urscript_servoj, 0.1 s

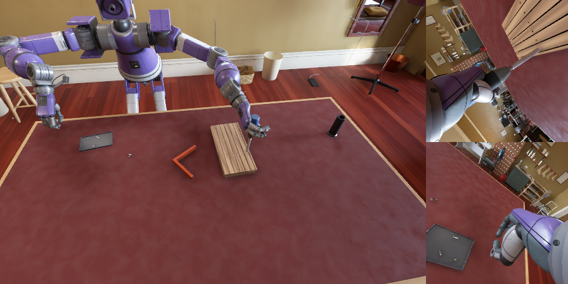R joints 128 76 -96 123 60 -65 55, 509 -281 140, 1 0 -100, 100 0 1, 2, tips 18 34 106, 19 60 108, 7 44 74, -10 40 66. L joints 95 61 -57 69 26 -38 -38, 695 577 179, 41 87 -28, -84 47 25, 0, tips 18 -66 115, 21 -74 125, 4 -43 121, -13 -61 121. Torso joints 333. Base. Camera 1299 254 789, -67 12 -73, 16 99 2
servoj([2.2311, 1.3220, -1.6771, 2.1537, 1.0557, -1.1266, 0.9618]) # right
rq_move(249) # right
set_thumb([0.018, 0.034, 0.106]) # right
set_index([0.019, 0.060, 0.108]) # right
set_middle([0.007, 0.044, 0.074]) # right
set_ring([-0.010, 0.040, 0.066]) # right
servoj([1.6528, 1.0567, -0.9948, 1.2020, 0.4481, -0.6692, -0.6563]) # left
rq_move(255) # left
set_thumb([0.018, -0.066, 0.115]) # left
set_index([0.021, -0.074, 0.125]) # left
set_middle([0.004, -0.043, 0.121]) # left
set_ring([-0.013, -0.061, 0.121]) # left
set_torso([0.333])
set_base([0.000, 0.000, 0.0000])

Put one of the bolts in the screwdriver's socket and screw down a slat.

servoj([2.2311, 1.3197, -1.6769, 2.1520, 1.0561, -1.1274, 0.9620]) # right
rq_move(250) # right
set_ring([-0.010, 0.041, 0.065]) # right
servoj([1.6443, 1.0521, -0.9963, 1.1942, 0.4407, -0.6617, -0.6498]) # left
set_thumb([0.021, -0.094, 0.092]) # left
set_index([0.021, -0.065, 0.125]) # left
set_middle([0.005, -0.037, 0.118]) # left
